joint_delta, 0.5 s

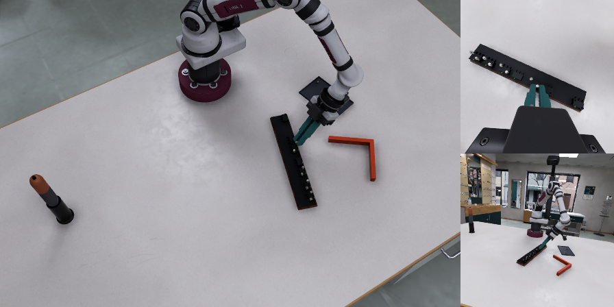R joints -34 50 94 -50 70 124, 364 115 48, 0 -53 -85, -100 -3 2, 6. Camera 888 -409 1184, -44 25 -86, 50 86 -1

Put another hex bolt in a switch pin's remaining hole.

R501503499500497501499
